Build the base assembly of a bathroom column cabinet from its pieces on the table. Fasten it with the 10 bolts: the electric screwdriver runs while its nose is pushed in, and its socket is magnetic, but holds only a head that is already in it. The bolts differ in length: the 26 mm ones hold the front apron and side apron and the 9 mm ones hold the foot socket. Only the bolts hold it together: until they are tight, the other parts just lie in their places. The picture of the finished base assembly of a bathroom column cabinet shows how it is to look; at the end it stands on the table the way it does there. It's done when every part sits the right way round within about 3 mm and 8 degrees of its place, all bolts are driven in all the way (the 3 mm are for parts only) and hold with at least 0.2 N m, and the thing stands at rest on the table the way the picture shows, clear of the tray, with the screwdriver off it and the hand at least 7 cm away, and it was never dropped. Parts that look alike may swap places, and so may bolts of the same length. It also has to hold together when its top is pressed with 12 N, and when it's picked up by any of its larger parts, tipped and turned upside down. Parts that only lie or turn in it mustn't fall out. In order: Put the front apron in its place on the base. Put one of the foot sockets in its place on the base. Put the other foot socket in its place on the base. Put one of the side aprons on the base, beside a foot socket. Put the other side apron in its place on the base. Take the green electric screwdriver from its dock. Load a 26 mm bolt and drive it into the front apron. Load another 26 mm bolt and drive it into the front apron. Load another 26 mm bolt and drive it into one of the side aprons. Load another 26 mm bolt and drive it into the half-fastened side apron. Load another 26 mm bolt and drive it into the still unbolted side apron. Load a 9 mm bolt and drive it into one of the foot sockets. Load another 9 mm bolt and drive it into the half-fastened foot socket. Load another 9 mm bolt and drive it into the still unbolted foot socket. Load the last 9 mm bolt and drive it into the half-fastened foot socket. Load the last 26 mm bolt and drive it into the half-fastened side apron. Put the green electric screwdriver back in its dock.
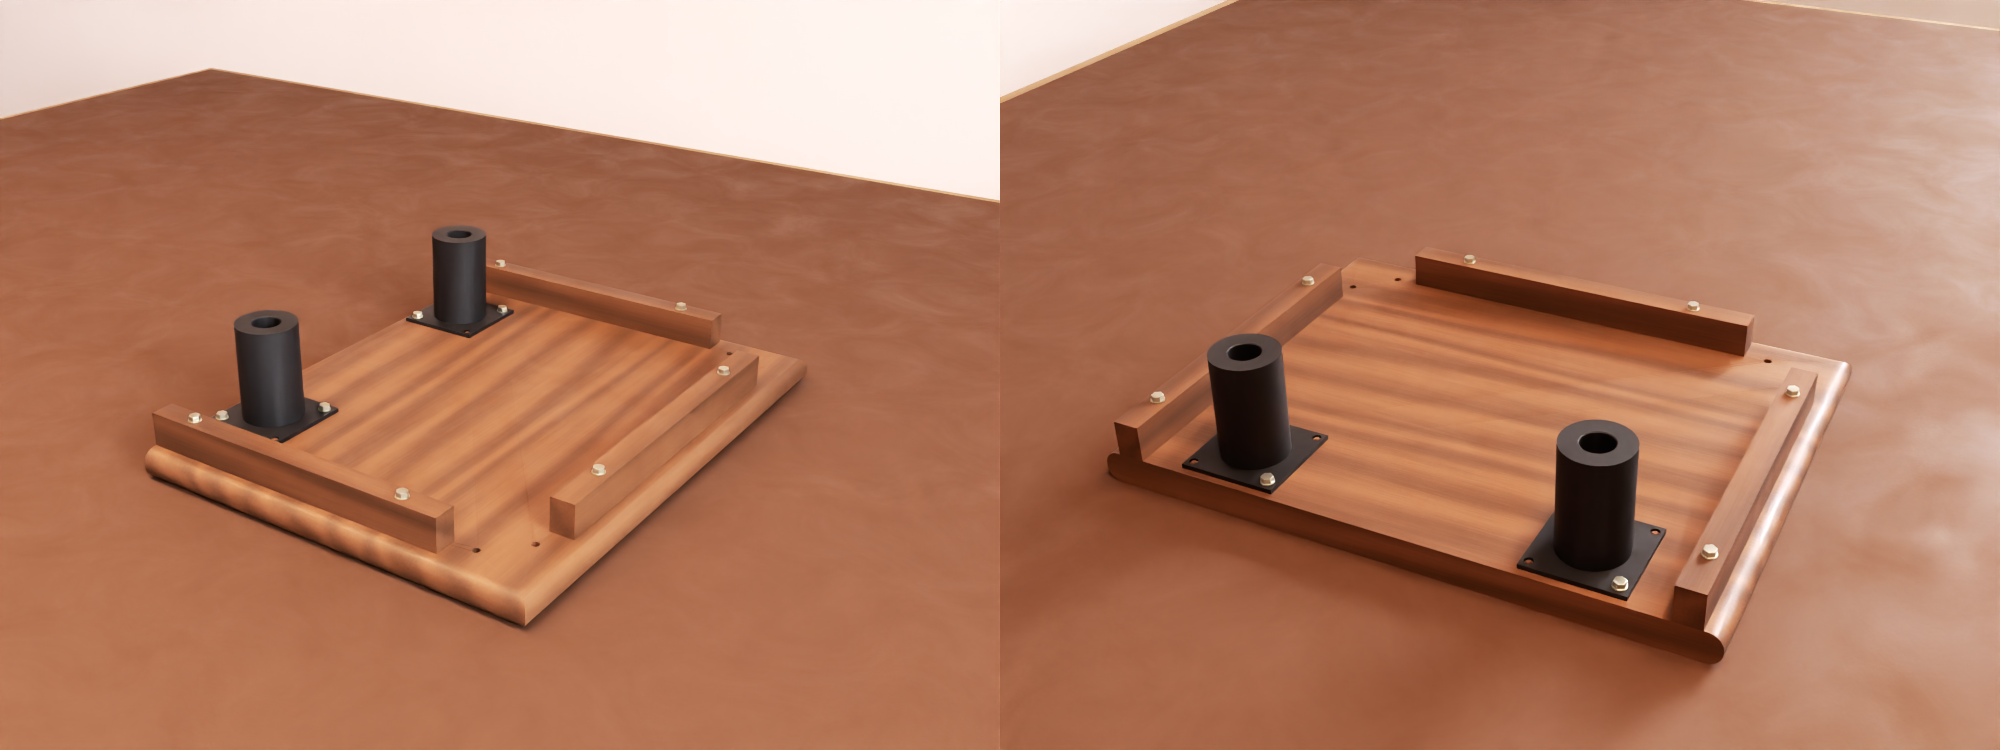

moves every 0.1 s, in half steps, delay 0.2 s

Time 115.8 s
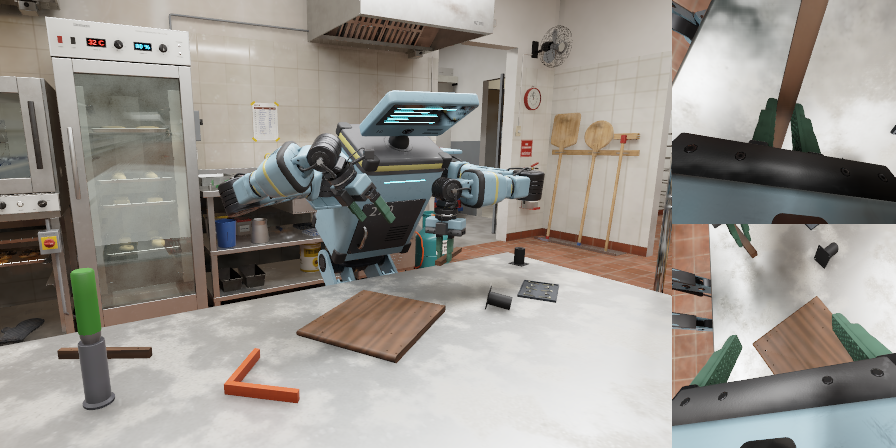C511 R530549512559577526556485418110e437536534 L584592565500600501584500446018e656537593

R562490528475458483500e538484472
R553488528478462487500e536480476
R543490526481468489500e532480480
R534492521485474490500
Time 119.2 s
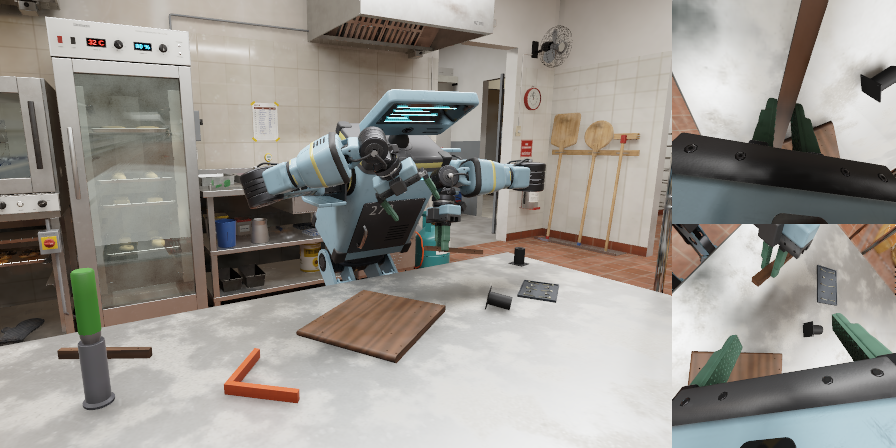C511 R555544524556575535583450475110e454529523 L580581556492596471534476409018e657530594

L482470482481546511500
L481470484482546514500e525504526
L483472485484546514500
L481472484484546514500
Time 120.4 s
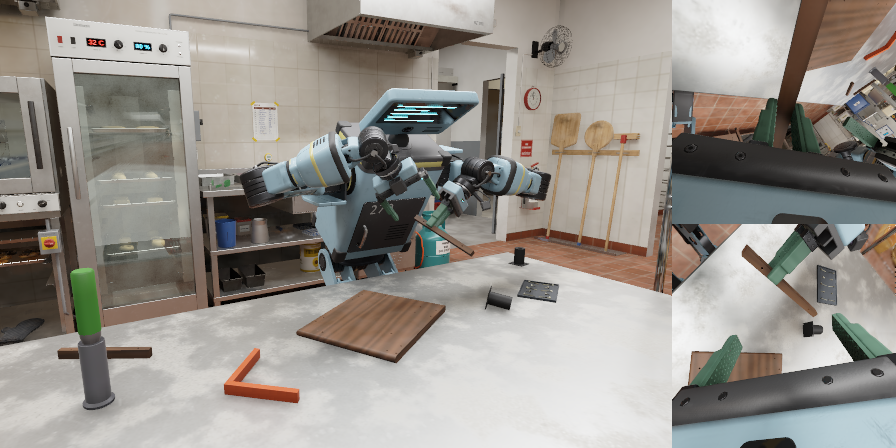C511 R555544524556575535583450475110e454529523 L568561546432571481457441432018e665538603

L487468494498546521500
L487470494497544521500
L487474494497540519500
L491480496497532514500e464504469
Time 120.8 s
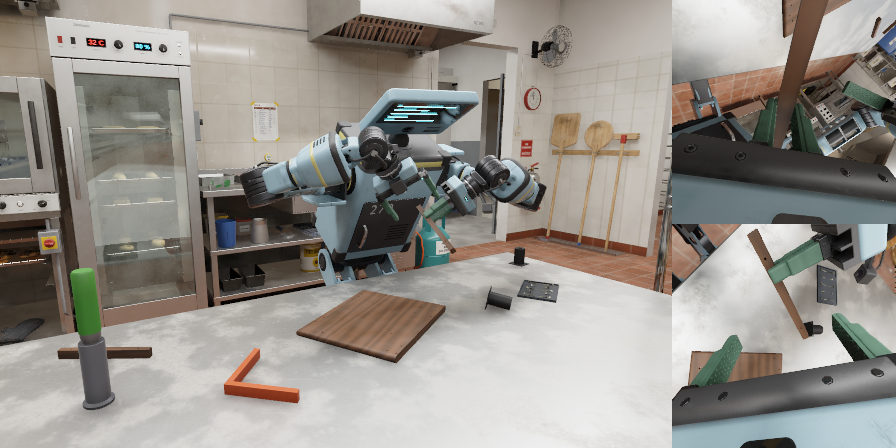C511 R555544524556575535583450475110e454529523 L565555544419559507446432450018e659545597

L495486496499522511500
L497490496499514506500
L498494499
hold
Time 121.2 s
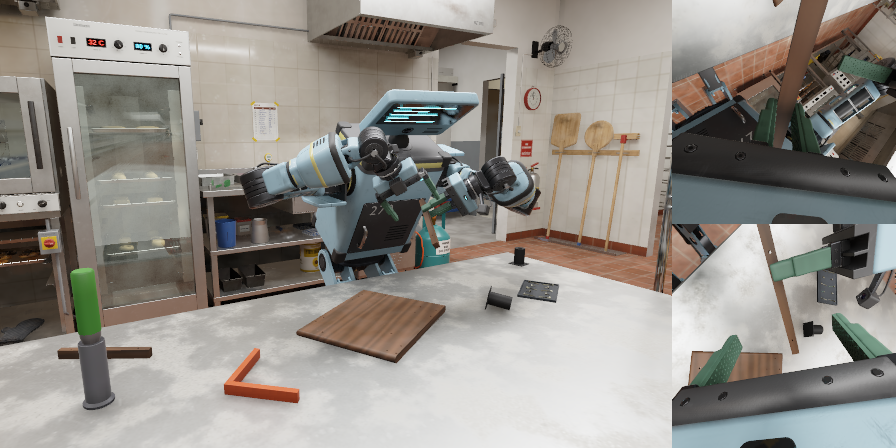C511 R555544524556575535583450475110e454529523 L564551543417550524444425463018e651548591

L500500500500500500500
hold
hold
hold
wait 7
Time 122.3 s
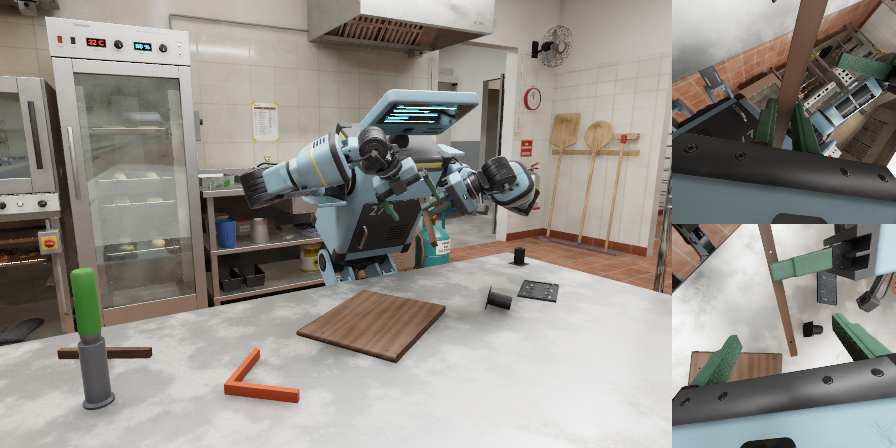C511 R555544524556575535583450475110e454529523 L563550543417550525444425464018e650547590

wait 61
R501500503500500500481
R501502503
R504504502500500500462
R505508503
R508510506500500500472
R510512507
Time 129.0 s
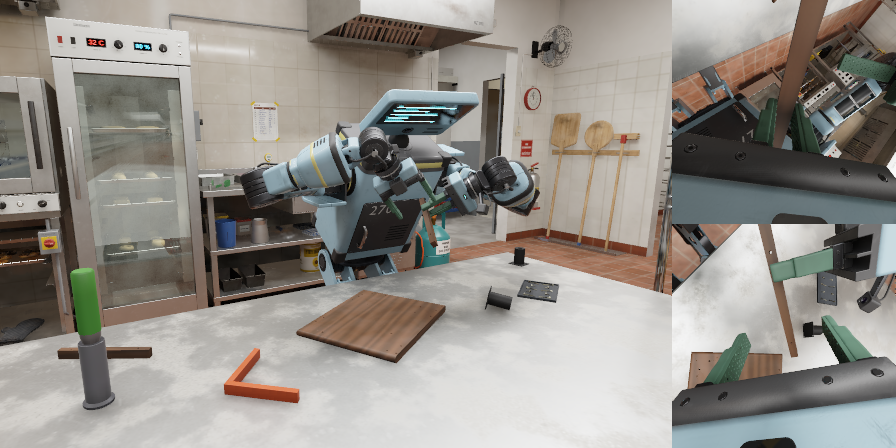C511 R555545524556575535583450475080e454529523 L563550543417550525444425464018e650547590

R511514505500502500479
R511514505
R512514508
R513516509
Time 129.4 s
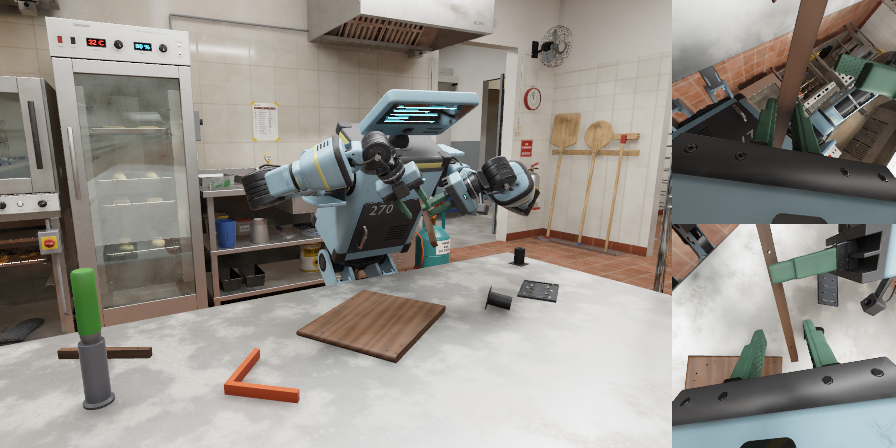C511 R557547525556575535583450475038e455530522 L563550543417550525444425464018e650547590

R517522511
R520526510
R519524511e509502495
R517522511
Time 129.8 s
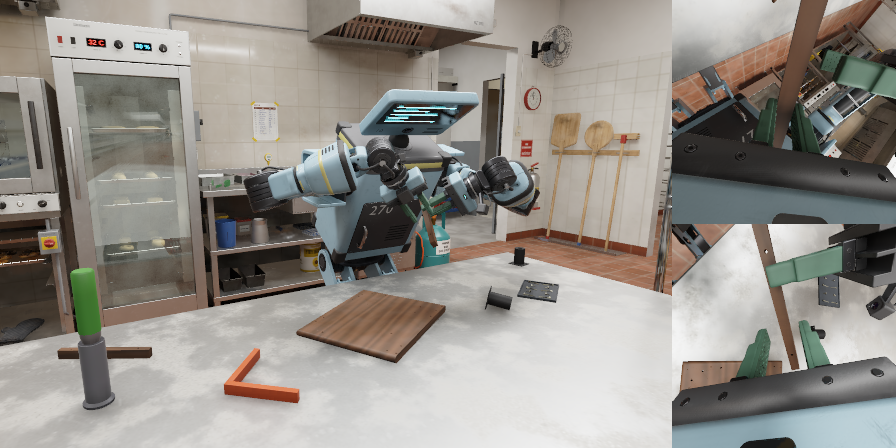C511 R560551527556575535583450474036e457532521 L563550543417550525444425464018e650547590

R513518509 L499500502
R510514507
R507508504
hold
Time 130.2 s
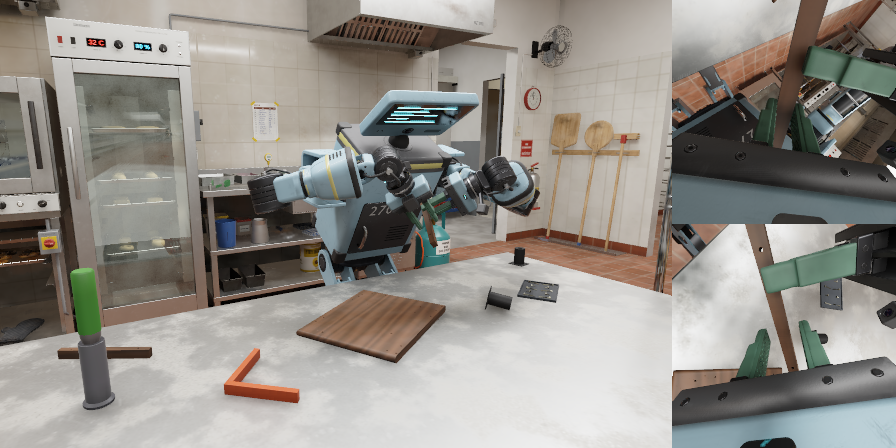C511 R564556529556575535583450474036e459533520 L563550543417550525444425464018e650548590

hold
R498500499500500500464
hold
R500500500
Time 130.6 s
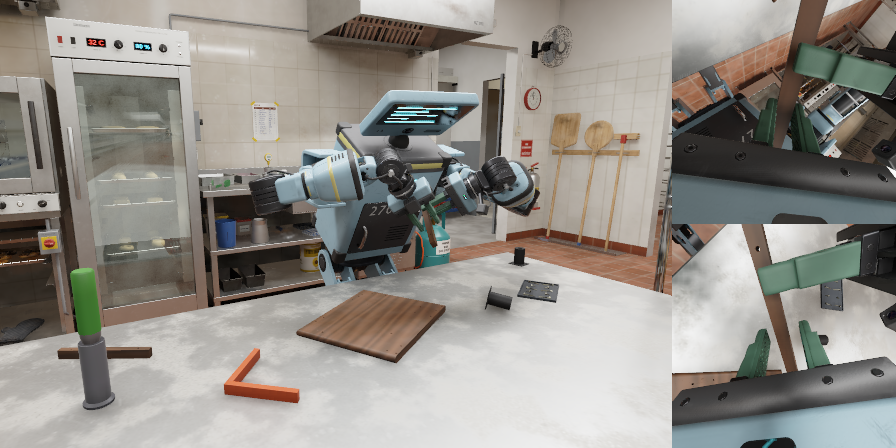C511 R565557530556575535583450474036e459533520 L563550543417550525444425464018e650548590

hold
hold
L500500500
hold
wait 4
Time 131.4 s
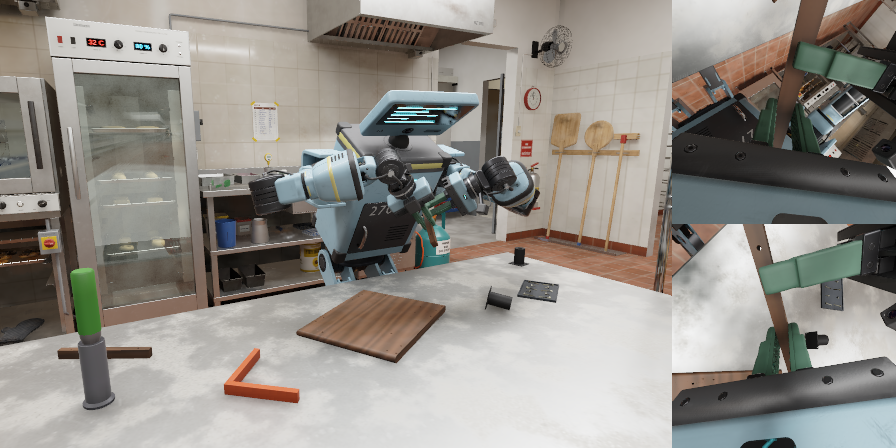C511 R565557530556575535583450474012e459533520 L563550543417550525444425464018e650548590

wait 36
L500500500500500500516
hold
hold
hold
L500500500500500500508
hold
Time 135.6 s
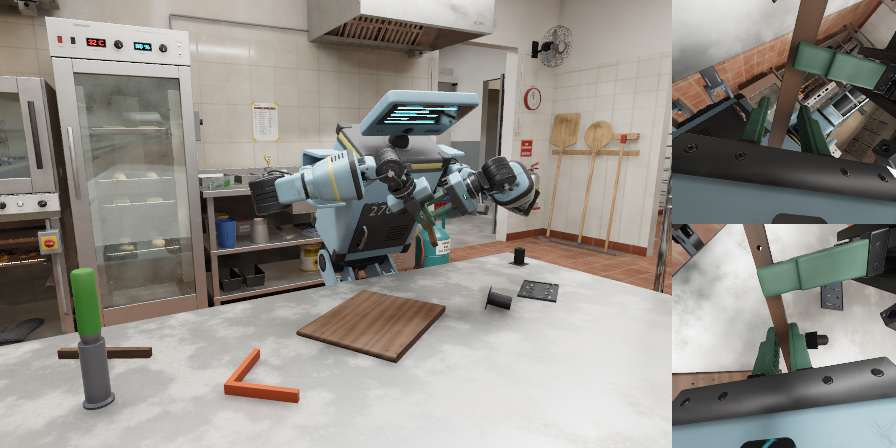C511 R565557530556575535583450474012e459533520 L563550543417550525444425464034e650548590

hold
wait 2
L505496498
L513492495
L524486492
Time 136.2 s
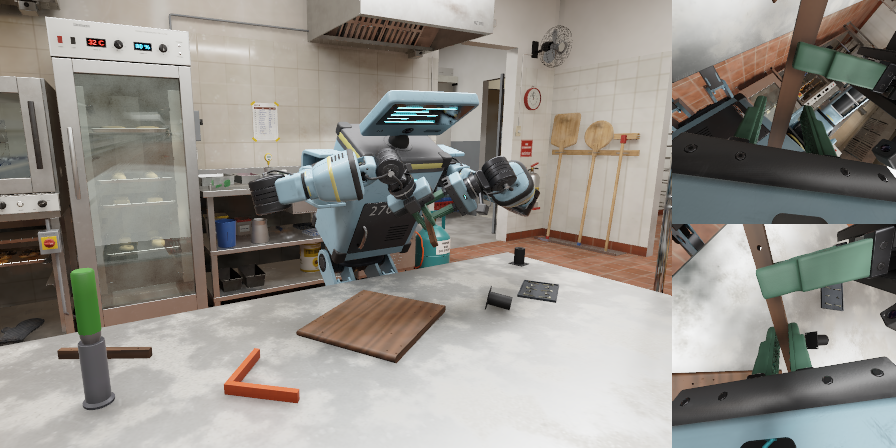C511 R565557530556575535583450474012e459533520 L563550543417550525444425464042e650548590

L532480489
R496496498 L539476488e512478503
R491492496501502503500 L538476490
R479494488500504504500 L531482491
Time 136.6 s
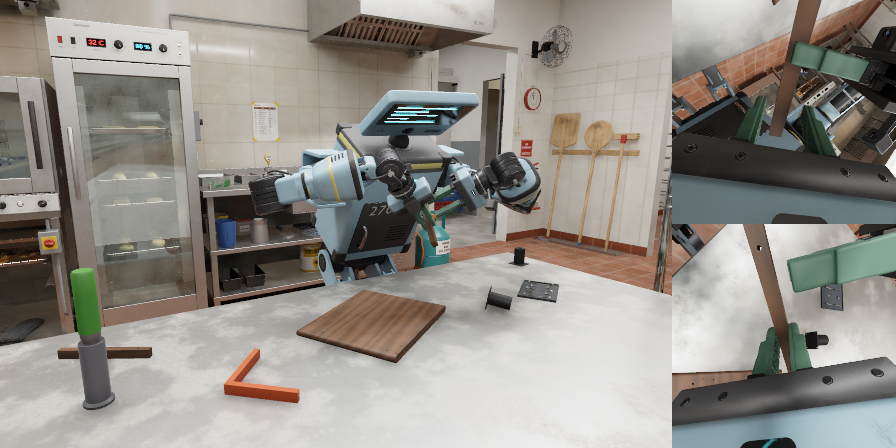C511 R565557530556575535583450474012e459533520 L569547541417550525444425464042e651546591

R467500477496504507500 L521488494
R450508465493508514500 L511494496
R439516457492512521500
R429528450492514525500e467486517
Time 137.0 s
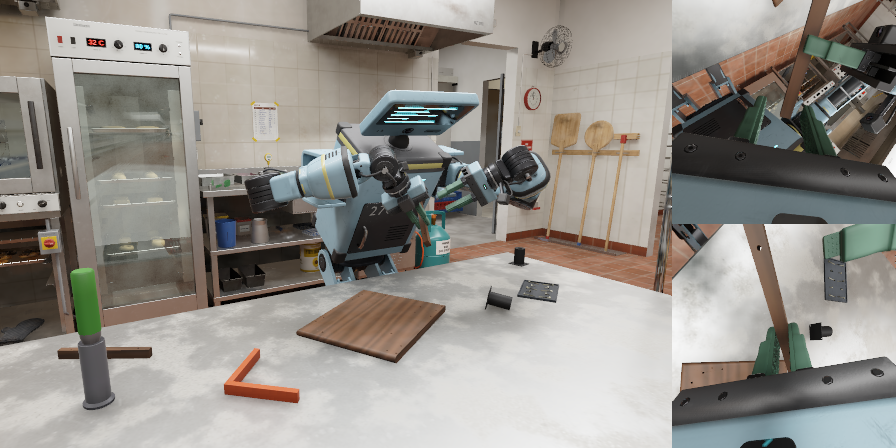C511 R559557526554578532584454473012e457533521 L575543540417550525444425464042e652543591

R423538444490514529500
R420542445490514531500
R419542447488516530500
R419542447488516530500
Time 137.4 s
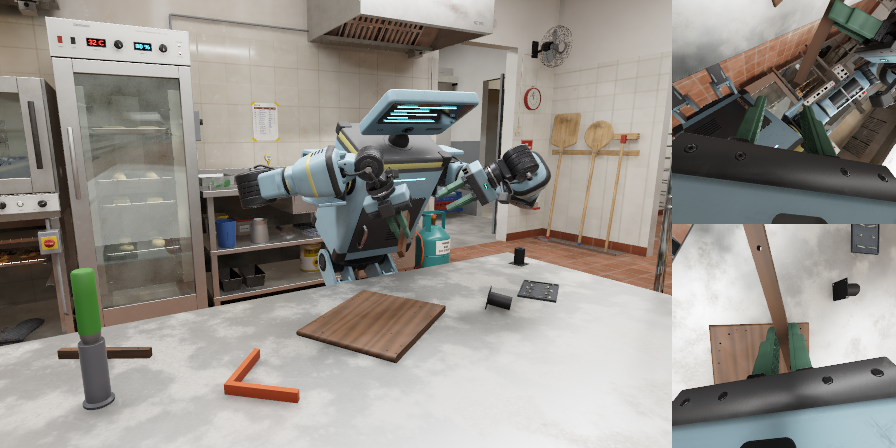C511 R543563515540589522589468466012e450530525 L575543540417550525444425465042e652542591

R419542447490516531500
R417542446490516531500
R417542446488516530500e483496512
R428538451490514526500
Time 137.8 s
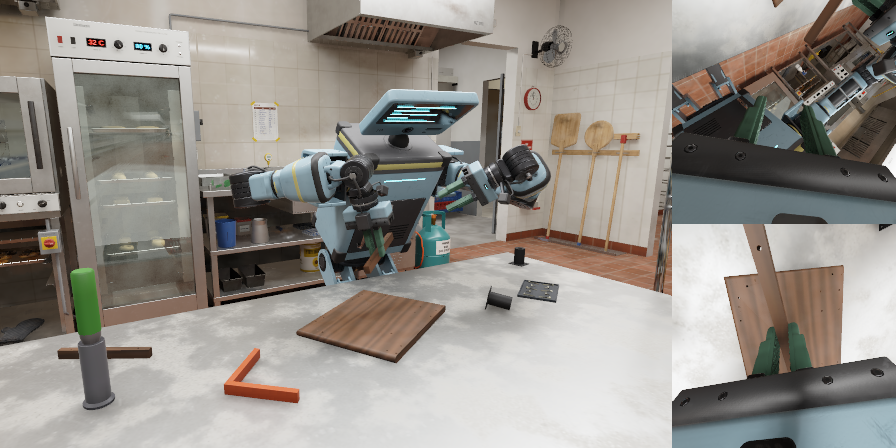C511 R525572503521597510589485457012e444531528 L575543540417550525444425464042e652542591

R440530459491512522500
R456522472494510517500
R472514484495506511500
R486506493497502505500
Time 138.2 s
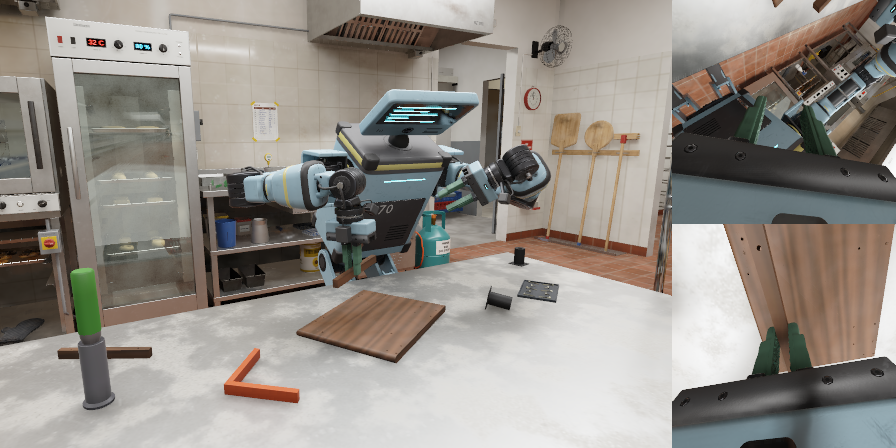C511 R510580493504600502586498449012e442531530 L575543539417550525444425464042e652542591

hold
hold
hold
hold
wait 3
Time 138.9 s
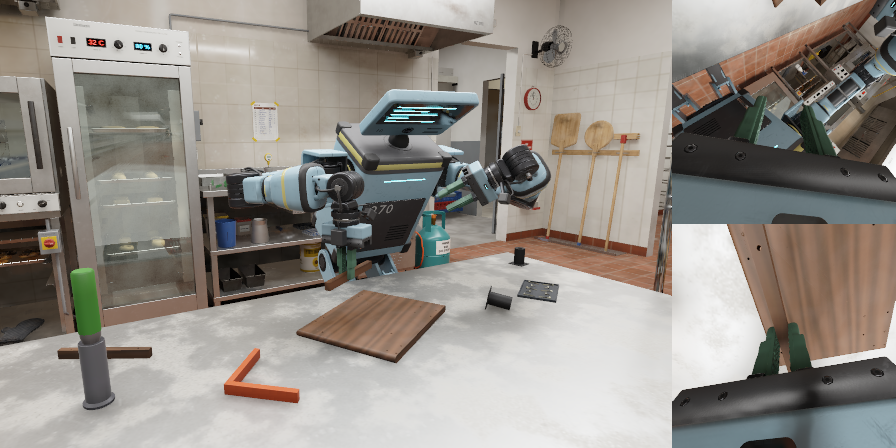C511 R508581492500600500585500447012e441531531 L575543539417550525444425464042e652542591

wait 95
R499504502
R496510505
R489520508
R483532512
R478542514
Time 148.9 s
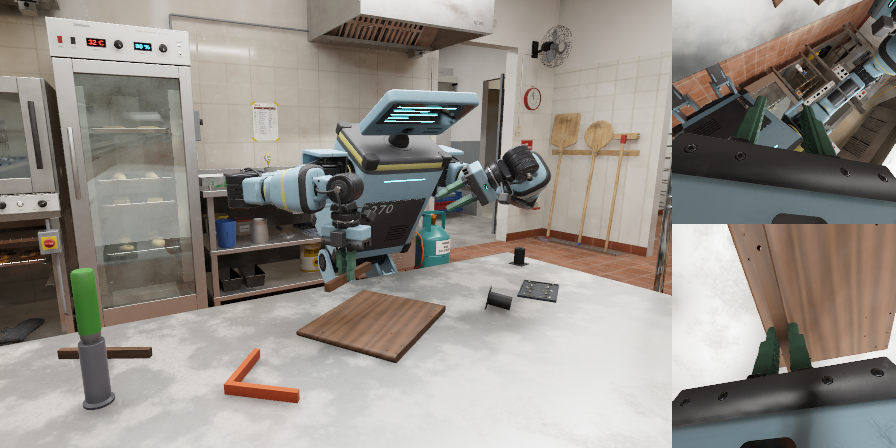C511 R507583492500600500585500447012e441531531 L575543539417550525444425464042e652542591

R475548515
R478548514
R485544508
R491536505
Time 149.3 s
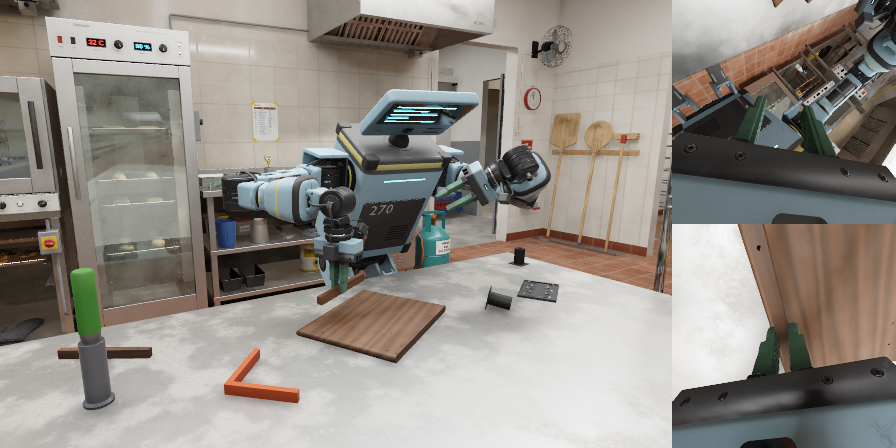C511 R502592496500600500585500447012e437533534 L575543539417550525444425464042e652542591

R496528503 L500500500
R499520502
R499514502
R499508502
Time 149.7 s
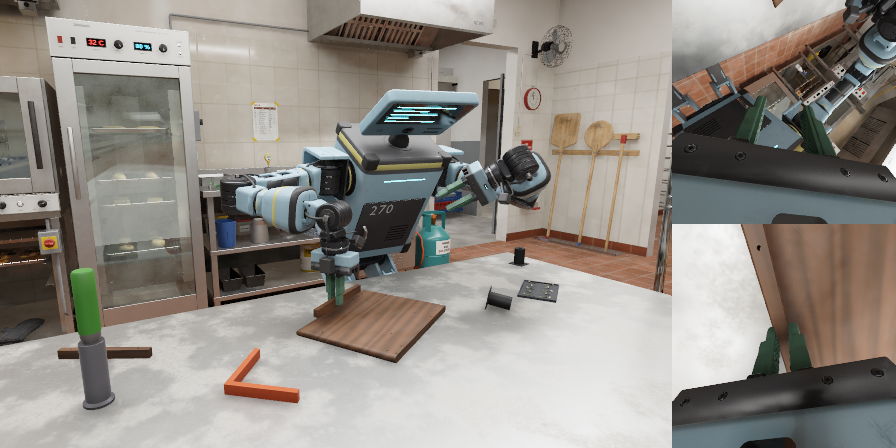C511 R501600496500600500585500447012e435535536 L575543539417550525444425464042e652542591

hold
hold
hold
hold
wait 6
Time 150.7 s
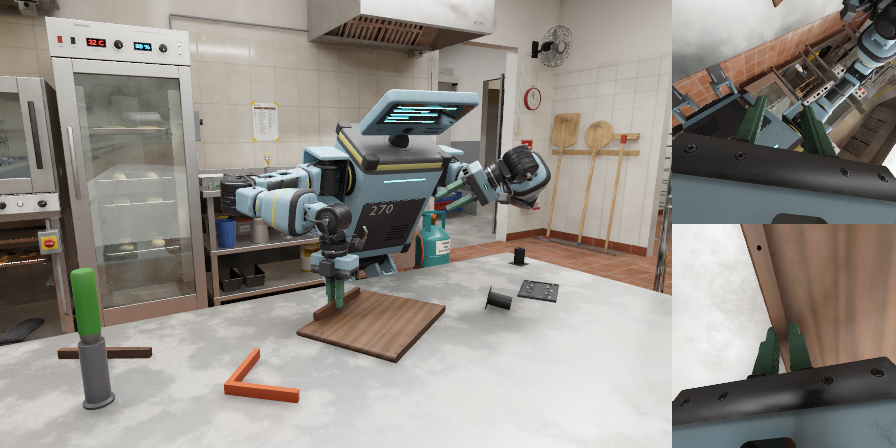C511 R501601497500600500585500447012e435536536 L575543540417550525444425464042e652542591

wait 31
R501504498
R501506498
R500506500
R500506500
R500506500
R500508500
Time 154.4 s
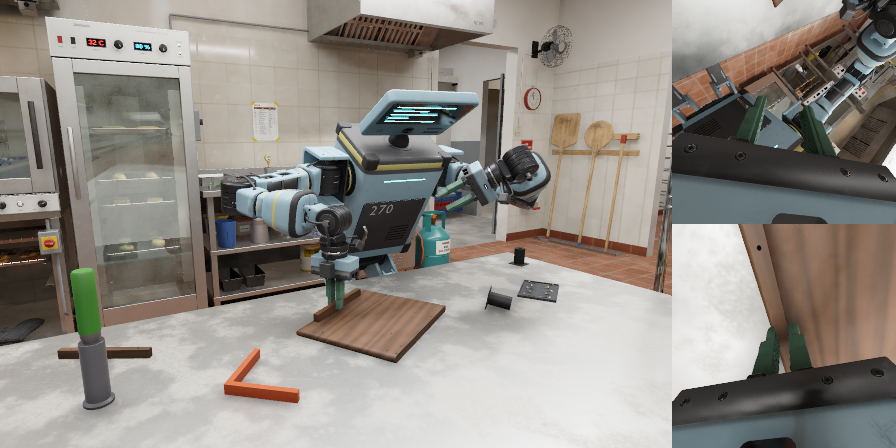C511 R501602497500600500585500447012e435536536 L575543539417550525444425464042e652542591

hold
R499506502
R500506500
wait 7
Re500532504
hold
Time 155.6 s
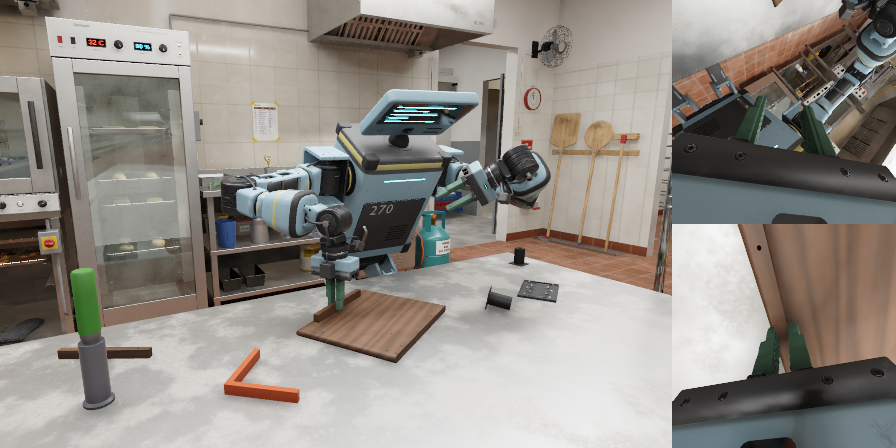C511 R501602496500600500585500447012e435536536 L575543540417550525444425464042e652542591

hold
hold
hold
hold
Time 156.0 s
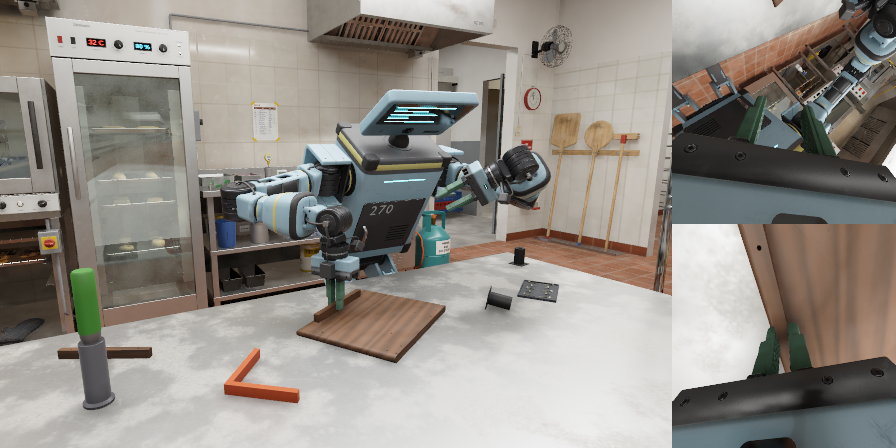C511 R501602496500600500585500448012e435540537 L575543540417550525444425464042e652542591

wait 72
R500506500500500500515 L504502502501500498505
L511506510500498496500
R500504500500500500513 L524510519497496492500
L541518531497494488500
L553526542496494480500e552494548
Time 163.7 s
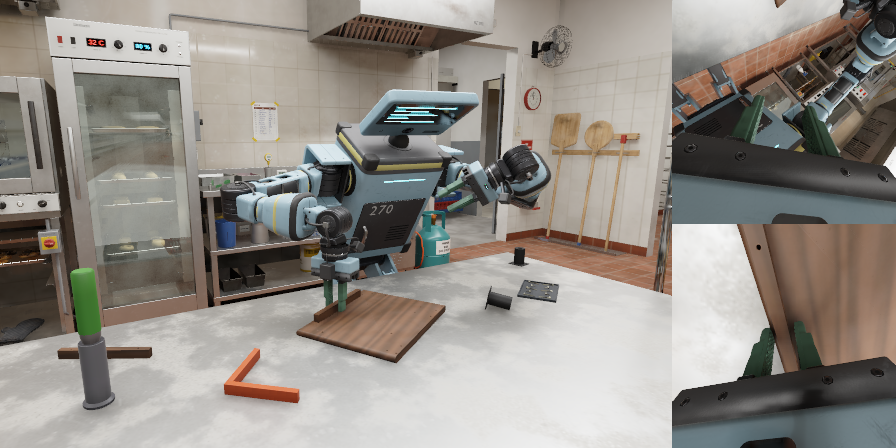C511 R501603496500600500585500448028e435540537 L576544540418551525443426464047e654542592

L564530551496492476500
R500494500 L572532557494490475504
R501486503 L575534561495490473500e560490574
R501474503 L575534561495490473506
